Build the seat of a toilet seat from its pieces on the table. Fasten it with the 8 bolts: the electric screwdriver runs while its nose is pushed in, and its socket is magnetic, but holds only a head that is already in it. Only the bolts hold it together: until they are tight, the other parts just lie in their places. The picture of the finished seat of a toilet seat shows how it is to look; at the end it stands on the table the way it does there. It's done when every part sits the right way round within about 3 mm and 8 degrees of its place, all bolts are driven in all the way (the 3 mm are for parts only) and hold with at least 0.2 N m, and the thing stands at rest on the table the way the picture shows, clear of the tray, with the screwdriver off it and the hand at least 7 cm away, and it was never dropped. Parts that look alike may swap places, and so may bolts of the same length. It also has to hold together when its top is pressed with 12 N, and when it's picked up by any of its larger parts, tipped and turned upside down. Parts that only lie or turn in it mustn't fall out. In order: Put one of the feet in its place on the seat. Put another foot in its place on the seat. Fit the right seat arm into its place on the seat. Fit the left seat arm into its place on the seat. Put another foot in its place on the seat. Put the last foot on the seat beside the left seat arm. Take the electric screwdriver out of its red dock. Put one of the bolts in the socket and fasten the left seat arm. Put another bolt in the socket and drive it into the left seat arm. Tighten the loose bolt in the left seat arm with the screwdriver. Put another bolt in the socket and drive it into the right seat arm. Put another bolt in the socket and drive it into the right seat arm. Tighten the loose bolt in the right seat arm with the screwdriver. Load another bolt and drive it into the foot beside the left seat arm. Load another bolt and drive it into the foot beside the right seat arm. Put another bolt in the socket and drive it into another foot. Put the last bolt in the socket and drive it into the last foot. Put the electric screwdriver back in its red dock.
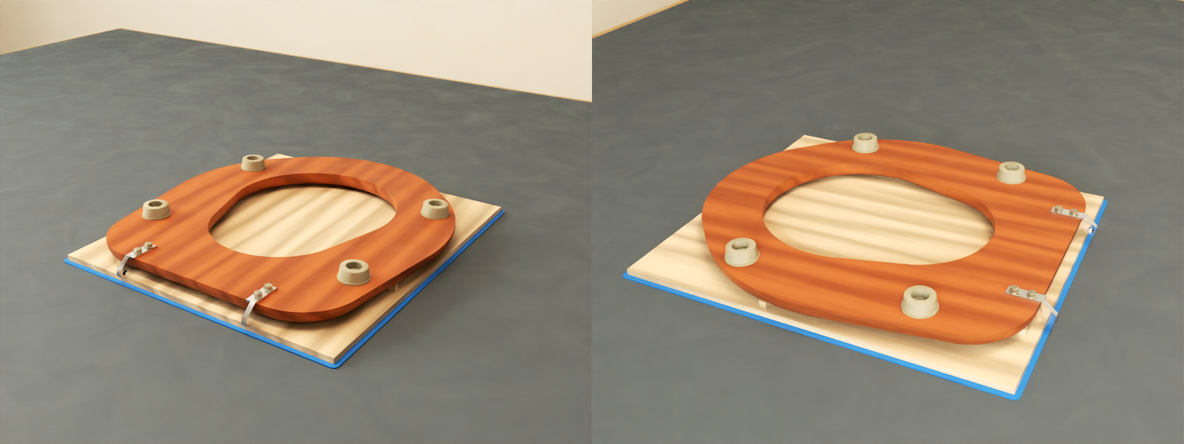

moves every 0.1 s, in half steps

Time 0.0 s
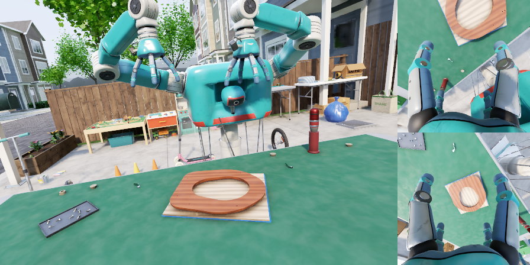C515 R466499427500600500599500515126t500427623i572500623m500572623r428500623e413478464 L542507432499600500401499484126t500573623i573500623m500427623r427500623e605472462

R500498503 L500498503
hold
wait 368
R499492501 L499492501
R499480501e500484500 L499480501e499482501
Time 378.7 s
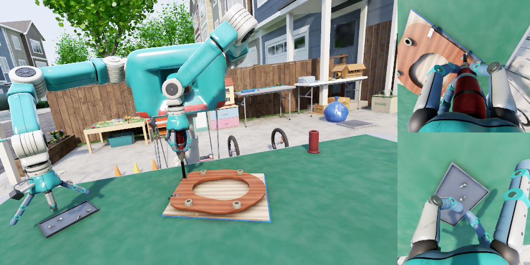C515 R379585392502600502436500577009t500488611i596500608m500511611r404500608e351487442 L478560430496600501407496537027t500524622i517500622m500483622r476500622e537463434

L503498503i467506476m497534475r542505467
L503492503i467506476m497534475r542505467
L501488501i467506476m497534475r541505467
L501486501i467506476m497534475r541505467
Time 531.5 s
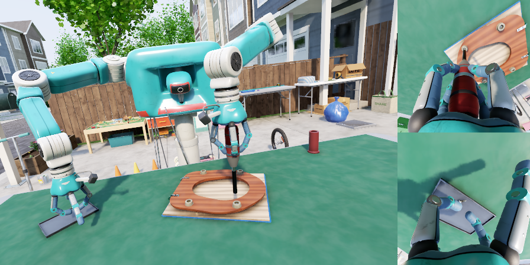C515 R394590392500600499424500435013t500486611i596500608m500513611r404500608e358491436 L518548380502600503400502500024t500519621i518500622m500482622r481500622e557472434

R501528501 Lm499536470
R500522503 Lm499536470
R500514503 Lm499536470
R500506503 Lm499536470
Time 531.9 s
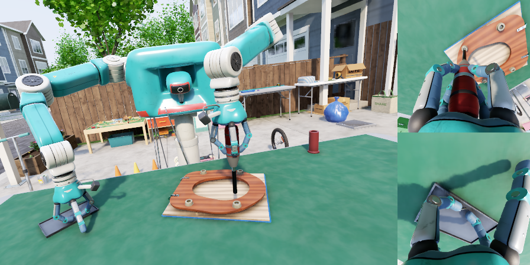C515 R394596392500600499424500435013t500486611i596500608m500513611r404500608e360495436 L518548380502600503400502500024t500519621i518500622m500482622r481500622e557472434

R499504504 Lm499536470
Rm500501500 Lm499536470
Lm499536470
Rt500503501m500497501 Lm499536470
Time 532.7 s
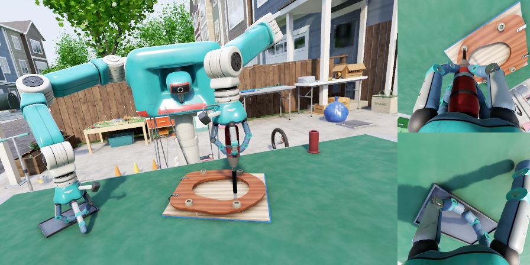C515 R394596392500600499424500435004t500492611i596500608m500509611r404500608e360495436 L518548380502600503400502500024t500519621i518500622m500482622r481500622e557472434

Rt500504501m500496501 Lm499536470
Rt500504501m500496501 Lm499536470
Rt500500499m500499499 Lm499536470
Rt500502497i497500503m500495496r503500503 Lm499536470
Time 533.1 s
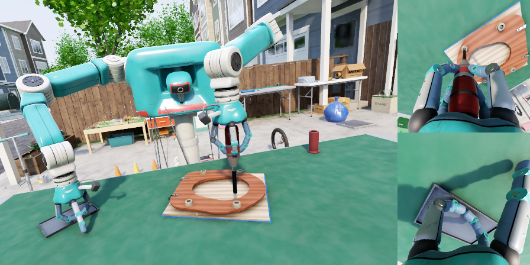C515 R394596392500600499424500435000t500495611i596500608m500506611r404500608e360495436 L518548380502600503400502500024t500519621i518500622m500482622r481500622e557472434

Ri496500504r504500504 Lm499536470
Rt500503498i495500504m500495497r505500504 Lm499536470
R500498503i496500504r504500504 Li464499472m499536470
R500496503t500504498i497500503m500494497r504500503 Lm499536470
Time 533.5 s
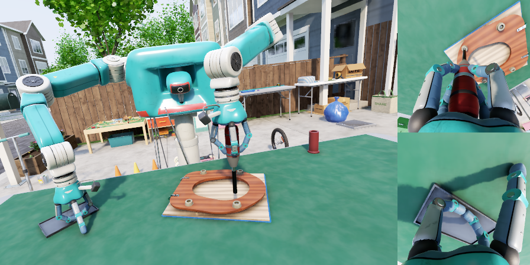C515 R394596392500600499424500435000t500495610i591500613m500506610r409500613e360495436 L518548380502600503400502500024t500519621i518500622m500482622r481500622e557472434

R500490503i495500504r505500504 Lm499536470
R500480503m500493495r505500504 Lm499536470r536499471
R500470503t500505496i497500502m500492494r505500504 Lm499536470r536499471
R501462501i498500501r502500502e493472499 Lm499536470r536499471
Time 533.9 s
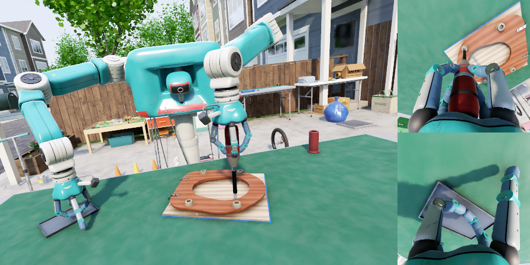C515 R394593392500600499424500435000t500495611i587500616m500506611r413500616e358493436 L518548380502600503400502500024t500519621i518500622m500482622r481500622e557472434

R500460500i499500501 Lm499536470r536499471
R499460501r501500500 Li464499472m499536470r536499471
R500468503i501500499 Li464499472m499536470r536499471
R501480501 Li464499472m499536470r536499471
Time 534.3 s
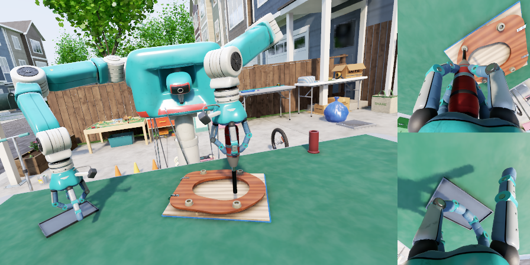C515 R394585392500600499424500435000t500495611i584500618m500506611r417500619e357487436 L518547380502600503400502500024t500519621i518500622m500482622r481500622e557472434

Rr498500499 Li464499472m499536470r536499471
Ri502500499 Li464499472m499536470r536499471
Li464499472m499536470r536499471
Li464499472m499536470r536499471
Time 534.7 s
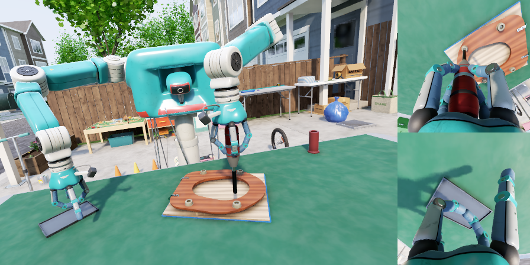C515 R394584392500600499424500435000t500495611i583500619m500506611r416500618e357487436 L518548379502600503400502500024t500519621i518500622m500482622r481500622e557472434

Li464499472m499536470r536499471
Li464499472m499536470r536499471
Li464499472m499536470r536499471
Li464499472m499536470r536499471
R500494503501504499500 L497494503499496501500i464499472m499536470r536499471
R502488504501512496500 L495490506500488506500i464499472m499536470r536499471
R506478505503524491500 L489486509502474510500i464499472m499536470r536499471
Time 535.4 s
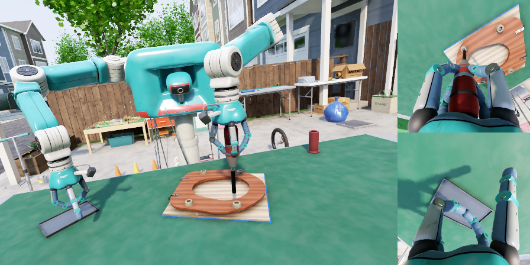C515 R395583392502600500422501438000t500495611i584500618m500506611r416500618e356486437 L517547380500600503400500496024t500519621i518500622m500482622r481500622e558472434

R516468507507540484500 L479482513503458514500i464499472m499536470r536499471
R529462510511556480500 L469478515506442520500i464499472m498536470r536499471
R539458514515568478500 L461474518511428524500i464499472m498536470r536499471
R546456516519574477500 L457472523514422526500i464499472m498536470r536499471
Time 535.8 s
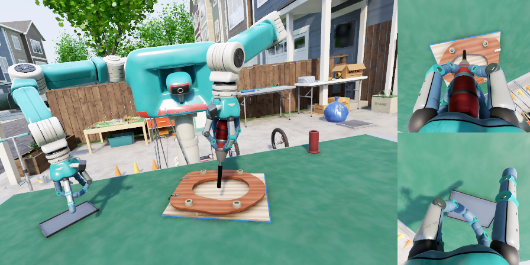C515 R401576394516599504405517474000t500495611i584500618m500506611r416500618e353484439 L510544383484599505412488455024t500519621i518500622m500482622r481500622e561471435

R552458518525576477500 L456470527518420528500i464499472m498536470r536499471
R554464521529574475500e496492504 L456470527524420528500i464499472m498536470r536499471e524488506
R557468521532574478500 L453472527529422527500i464499472m498536470r536499471
R557472521536572479500 L451472526535426527500i464499472m498536470r536499471
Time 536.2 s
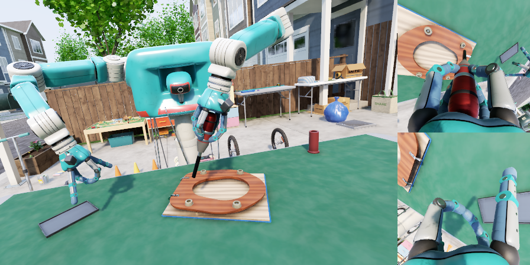C515 R412569398535593509409532527000t500495611i585500618m500506611r416500618e352482441 L501538388464593505450485415024t500519621i518500622m500482622r481500622e567468436

R560478524542570479500 L450472527540426527500i464499472m498536470r536499471
R560484521543568480500 L448474526542428526500i464499472m498536470r536499471
R561488519548566482500m500492494 L448476526546432527500i464499472m498536470r536499471
R560494521548558484500 L451480526549438527500i464499472m498536470r536499471
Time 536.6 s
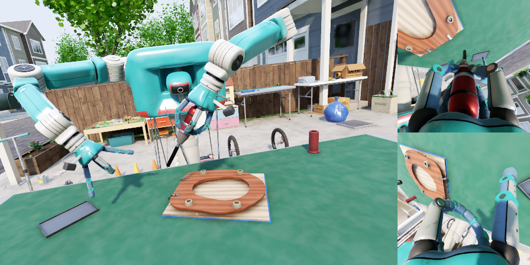C515 R428565403557581513448523582000t500495611i585500618m500506611r416500618e352485440 L487533394440580506510515402024t500519621i518500622m500482622r481500622e570469437

R553504520543548486500 L448488526547444523500i464499472m498536470r536499471
R542512517534538488500 L447498527543454518500i464499472m498536470r536499471
R526514511521524492500 L444508530533468515500i464499472m498536470r536499471
R514510508513512495500 L449516529520480511500i464499472m498536470r536499471
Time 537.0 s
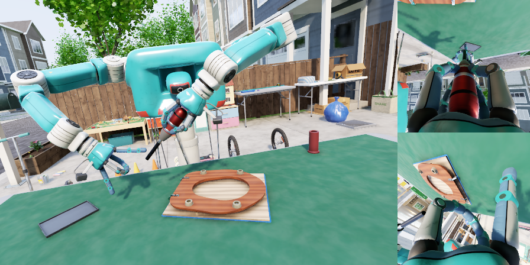C515 R438567406568572515476502597000t500495611i585500618m500506611r416500618e355490439 L475532399427568506537547420024t500519621i518500622m500482622r481500622e569472436

L456520527509490505500i464499472m498536470r536499471
R501498501500502500500 L467520521i464499472m498536470r536499471
L479514516500500500500i464499472m498536470r536499471
R500496503 L490506510i464499472m498536470r536499471
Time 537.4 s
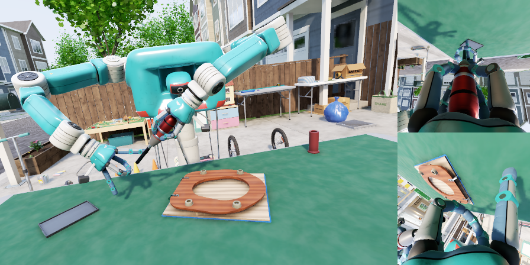C515 R439567406569571515478500598000t500495611i585500618m500506611r416500618e355491439 L467537403425566506539552424024t500519621i518500622m500482622r481500622e565475435

Li464499472m498536470r536499471
Li464499472m498536470r536499471
Li464499472m498536470r536499471
Li464499472m498536470r536499471
Li464499472m498536470r536499471
Li464499472m498536470r536499471
Li464499472m498536470r536499471
Li464499472m498536470r536499471
Li464499472m498536470r536499471
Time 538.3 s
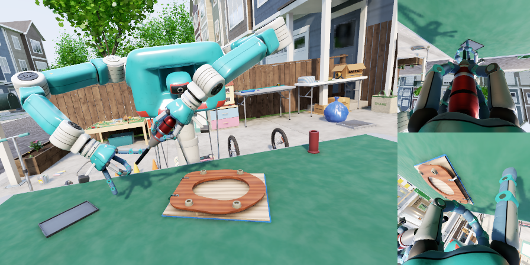C515 R439567406569571515478500598000t500495611i585500618m500506611r416500618e355491439 L467538404425566506539552424024t500519621i518500622m500482622r481500622e565475435

Li464499472m498536470r536499471
Li464499472m498536470r536499471
Li464499472m498536470r536499471
Li464499472m498536470r536499471
Li464499472m498536470r536499471
Li464499472m498536470r536499471
Li464499472m498536470r536499471
L497498503497502500500i464499472m498536470r536499471
L493502504493506502500i464499472m498536470r536499471
L489508506487512502500i464499472m498536470r536499471
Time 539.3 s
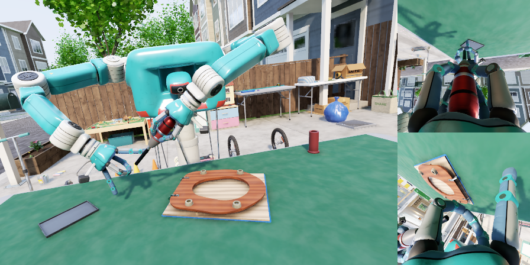C515 R439567406569571515478500598000t500495611i585500618m500506611r416500618e355491439 L466538404425565506538550422024t500519621i518500622m500482622r481500622e564476435

L486510503483516501500i464499472m498536470r536499471
L486508503483516501500i464499472m498536470r536499471
L490506505487512502500i464499472m498536470r536499471
L496500504493506502500i464499472m498536470r536499471
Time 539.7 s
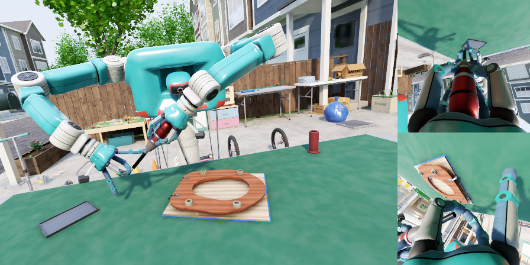C515 R438567406569571515478500598000t500495611i585500618m500506611r416500618e355491439 L464541404425565507528541413024t500519621i518500622m500482622r481500622e562479434

Li464499472m498536470r536499471
R499496501 Li464499472m498536470r536499471
L500496503i464499472m498536470r536499471
Li464499472m498536470r536499471
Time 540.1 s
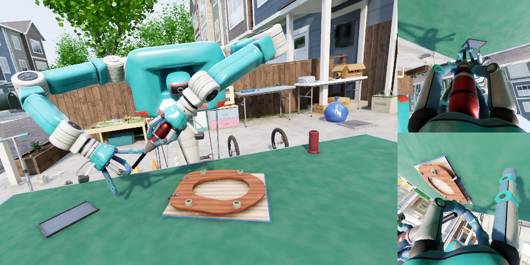C515 R438567406569571515478500598000t500495611i585500618m500506611r416500618e355491439 L463541404425565506527540413024t500519621i518500622m500482622r481500622e562480434

Li464499472m498536470r536499471
Li464499472m498536470r536499471
Li464499472m498536470r536499471
Rt500505497 Li464499472m498536470r536499471
Li464499472m498536470r536499471
Li464499472m498536470r536499471
Rm500491493 Li464499472m498536470r536499471
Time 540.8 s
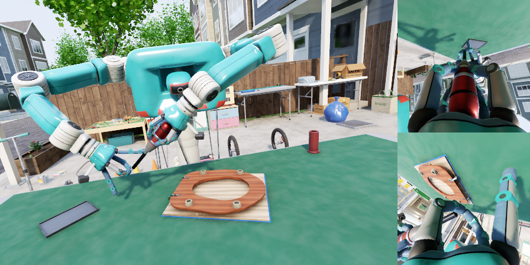C515 R438567406569571515478500598000t500495611i585500618m500506611r416500618e355491439 L463542404425565506527540413024t500519621i518500622m500482622r481500622e562480434

Rt500505496 L499496501i464499472m498536470r536499471
Li464499472m498536470r536499471
L497498503i464499472m498536470r536499471
L496498504i464499472m498536470r536499471
